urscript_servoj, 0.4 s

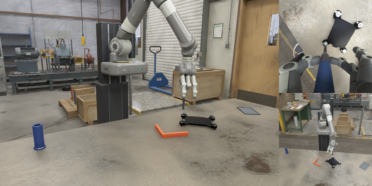R joints -26 28 2 117 -12 42 46, 476 209 168, -2 -2 -100, 88 -47 -1, 23, tips 0 -26 157, 30 94 176, 0 20 160, -30 94 176. Torso joints 800. Base. Camera 1335 -644 426, -83 52 -22, 53 85 0
servoj([-0.4458, 0.4930, 0.0262, 2.0499, -0.2177, 0.7256, 0.7956])
rq_move(217)
set_thumb([0.000, -0.026, 0.157])
set_index([0.030, 0.094, 0.176])
set_middle([0.000, 0.020, 0.160])
set_ring([-0.030, 0.094, 0.176])
set_torso([0.800])
set_base([0.000, 0.000, 0.0000])

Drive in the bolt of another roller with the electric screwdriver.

servoj([-0.4434, 0.6109, 0.0298, 1.8559, -0.2716, 0.9697, 0.7124])
rq_move(242)
set_thumb([0.000, -0.011, 0.150])
set_middle([0.000, -0.004, 0.147])
